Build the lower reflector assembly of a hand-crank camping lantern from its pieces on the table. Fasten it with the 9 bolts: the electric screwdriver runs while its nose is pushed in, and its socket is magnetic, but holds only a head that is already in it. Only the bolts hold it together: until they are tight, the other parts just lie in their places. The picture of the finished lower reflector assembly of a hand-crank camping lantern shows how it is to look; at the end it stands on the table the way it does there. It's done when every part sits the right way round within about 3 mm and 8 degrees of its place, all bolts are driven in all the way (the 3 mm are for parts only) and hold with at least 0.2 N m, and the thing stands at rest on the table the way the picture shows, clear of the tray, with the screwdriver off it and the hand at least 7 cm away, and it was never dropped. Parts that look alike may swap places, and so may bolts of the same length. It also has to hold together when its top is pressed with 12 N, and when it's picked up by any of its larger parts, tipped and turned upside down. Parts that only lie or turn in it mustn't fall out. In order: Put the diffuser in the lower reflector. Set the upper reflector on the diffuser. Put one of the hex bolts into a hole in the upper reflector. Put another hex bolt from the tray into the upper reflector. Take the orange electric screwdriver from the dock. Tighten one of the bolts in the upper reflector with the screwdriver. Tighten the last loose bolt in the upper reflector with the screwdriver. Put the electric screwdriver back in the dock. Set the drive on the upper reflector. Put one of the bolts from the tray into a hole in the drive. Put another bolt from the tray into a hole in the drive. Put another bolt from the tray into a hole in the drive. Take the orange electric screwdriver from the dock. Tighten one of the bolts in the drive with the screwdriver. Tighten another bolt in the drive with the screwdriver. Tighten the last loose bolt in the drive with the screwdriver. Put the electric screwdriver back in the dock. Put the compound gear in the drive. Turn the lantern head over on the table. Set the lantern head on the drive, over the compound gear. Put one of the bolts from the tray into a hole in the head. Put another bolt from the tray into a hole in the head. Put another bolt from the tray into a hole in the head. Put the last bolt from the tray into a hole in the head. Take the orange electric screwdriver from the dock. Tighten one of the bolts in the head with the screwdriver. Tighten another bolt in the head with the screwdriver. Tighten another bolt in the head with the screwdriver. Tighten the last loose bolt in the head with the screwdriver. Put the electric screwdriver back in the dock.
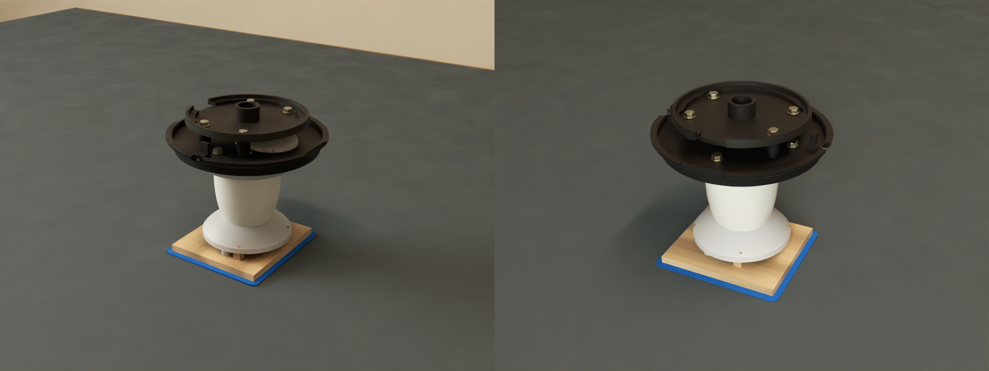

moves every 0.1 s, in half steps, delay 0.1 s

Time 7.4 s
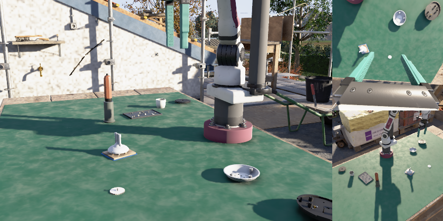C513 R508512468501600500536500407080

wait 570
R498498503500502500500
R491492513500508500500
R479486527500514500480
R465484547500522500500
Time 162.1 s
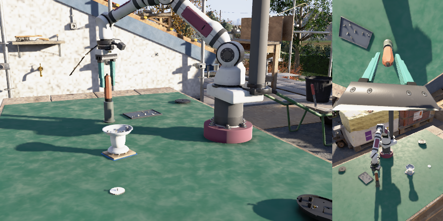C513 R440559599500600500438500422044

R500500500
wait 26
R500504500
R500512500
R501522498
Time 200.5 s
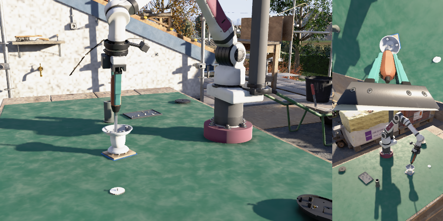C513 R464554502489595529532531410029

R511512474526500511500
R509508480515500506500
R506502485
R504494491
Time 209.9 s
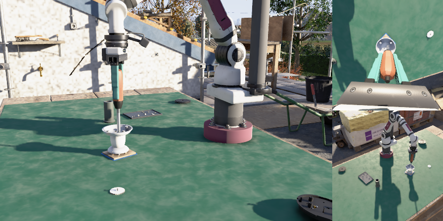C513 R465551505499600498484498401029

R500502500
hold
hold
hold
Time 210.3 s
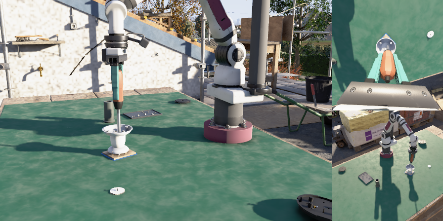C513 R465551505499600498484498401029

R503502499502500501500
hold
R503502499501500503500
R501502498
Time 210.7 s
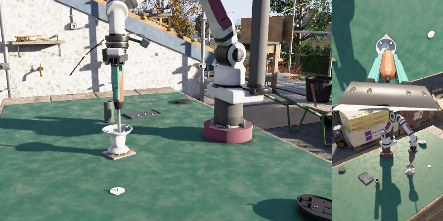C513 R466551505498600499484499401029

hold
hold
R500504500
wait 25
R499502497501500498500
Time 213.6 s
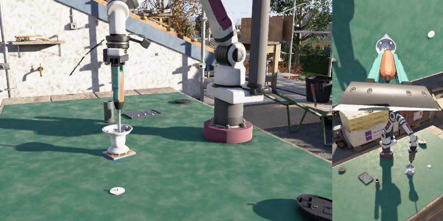C513 R466551505498600499484499401029

R499502497504500498500
hold
hold
hold
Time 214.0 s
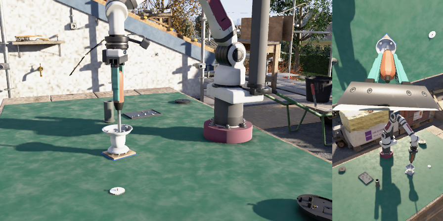C513 R466552505499600501484500401029

hold
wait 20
R501502498
R501506498
R500510500
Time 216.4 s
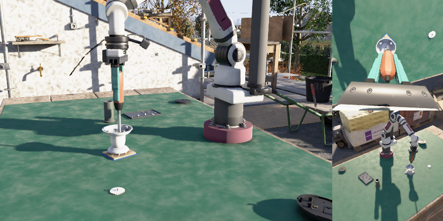C513 R466552505498600501484501401029

hold
R500506500
R500506500
R500508500
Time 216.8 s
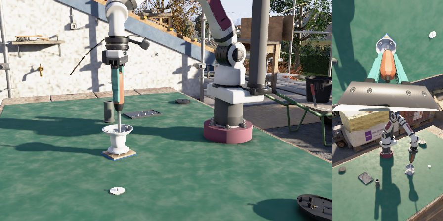C513 R466553505499600501484501401029

hold
hold
hold
R500508500
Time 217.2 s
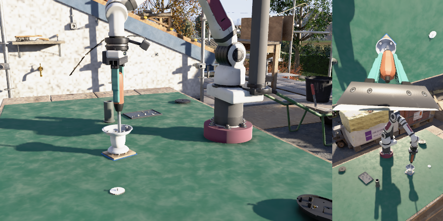C513 R466553505499600501484501401029

hold
hold
hold
hold
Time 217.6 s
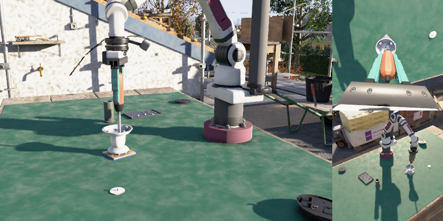C513 R466553505499600501484501401029

hold
hold
R500508500
hold
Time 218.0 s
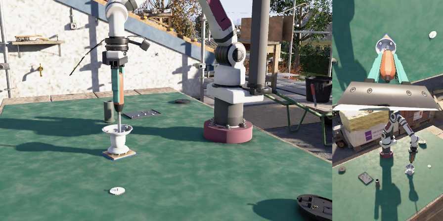C513 R466553505499600501484501401029

R500506500
hold
hold
hold
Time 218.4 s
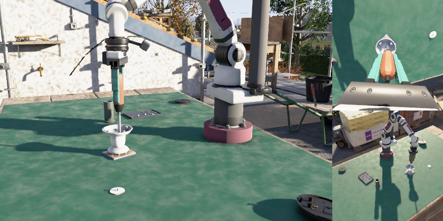C513 R466553505499600501484501401029

R500508500
hold
R500506500
hold
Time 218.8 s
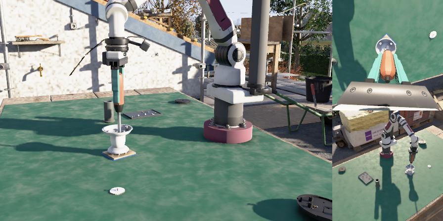C513 R466553505499600501484501401029

hold
R500508500
hold
R500506500
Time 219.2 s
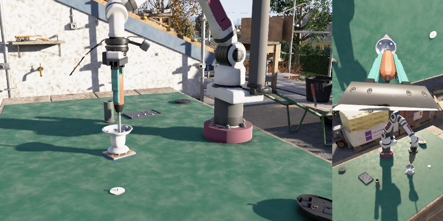C513 R466554505499600501484501401029

hold
hold
hold
R500508500
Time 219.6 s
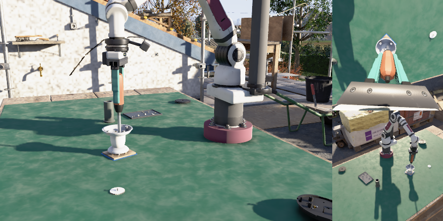C513 R466554505499600501484501401029

hold
hold
hold
hold
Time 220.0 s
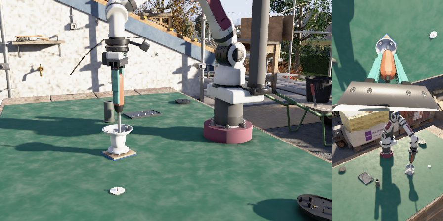C513 R466554505499600501485501401029

hold
hold
R500508500
hold
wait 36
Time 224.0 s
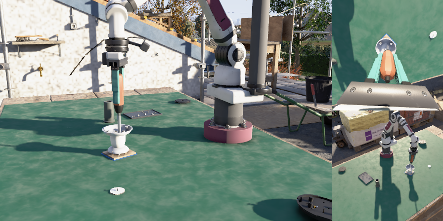C513 R466554505499600501484501401029

hold
hold
hold
hold
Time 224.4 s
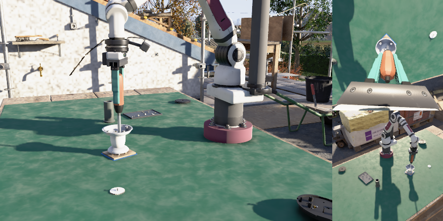C513 R466554505499600501484501401029

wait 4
R499504502496500499500
R497498508491500499500
R497498515483500496500
R494502523474500492500
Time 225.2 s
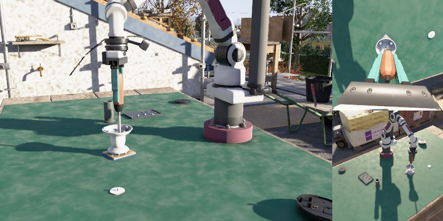C513 R465553506500600494484494401029

R491504528469500488500
R490506532466500489500
R490510532466500489500
R491512530469500488500
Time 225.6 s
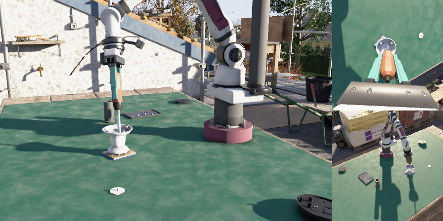C513 R463554513509595468483470406029

R492510526475500490500
R495504521486500495500
R497498515
R497492508
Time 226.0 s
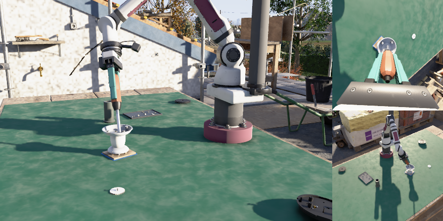C513 R462555517512589457482459411029

R497486505502502501500
R499482504
R498470511503504499500
R492454522504506501500
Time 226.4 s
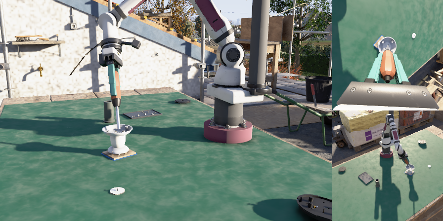C513 R461551519511590458480461410029

R486446541509512501500
R481442560511516502500
R477448576513520502500
R475458589515522503500
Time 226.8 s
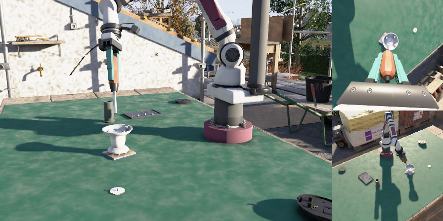C513 R458540530506593464471467410029

R472466597515524503500
R471474599516524501500
R471482602516524501500
R472488604516524501500
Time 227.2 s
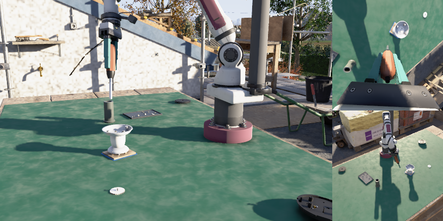C513 R452534551499596473456476414029

R473492606517524500500
R473496606518524498500
R473502606518524498500
R473508606517524497500
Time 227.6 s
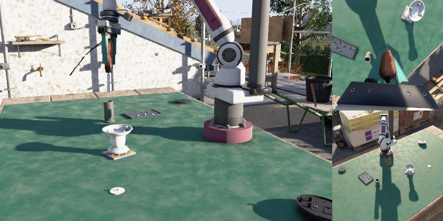C513 R447533573497599485441486420029

R473516603517524497500
R475526597517524497500
R479534583514522497500
R483540564512518496500
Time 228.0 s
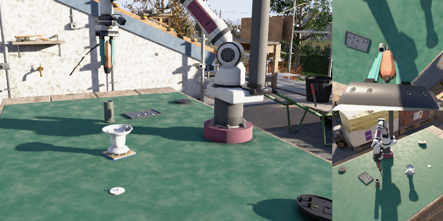C513 R442538593499600496428496431029

R489536541509512497500
R494524520506508499500
R497512508
hold
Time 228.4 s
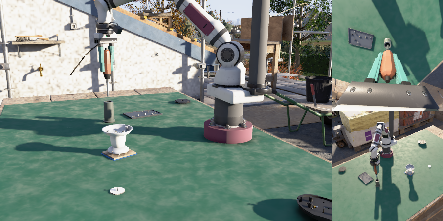C513 R440544599500600500424500435029

R500500500
R500500500
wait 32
R500502500
R500510500
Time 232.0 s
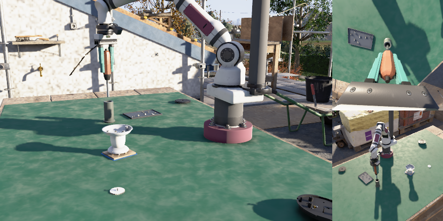C513 R440544599500600500424500435029

R500524500
R500540500
R500552500
R498560499
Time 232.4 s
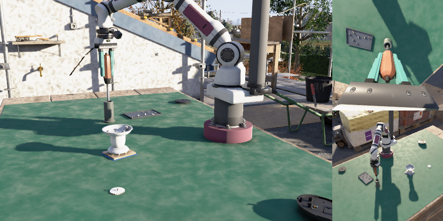C513 R440551599500600500424500435029

R501562498
R501560498
R500548500
R500534500
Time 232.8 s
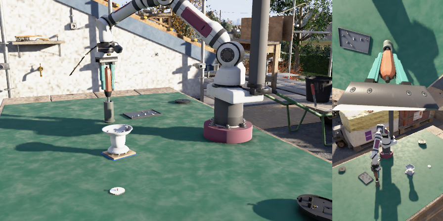C513 R440564599500600500424500435029

R500518500
R500508500
R500504500
hold
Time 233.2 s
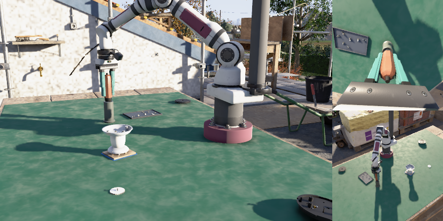C513 R440568599500600500424500435029

hold
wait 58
R500500500500500500515
hold
hold
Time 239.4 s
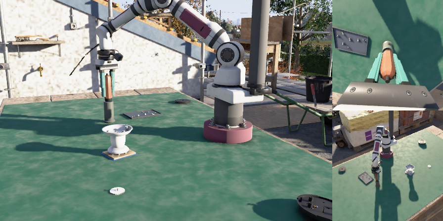C513 R440569599500600500424500435042

hold
R500496500
R500486500
R500472500
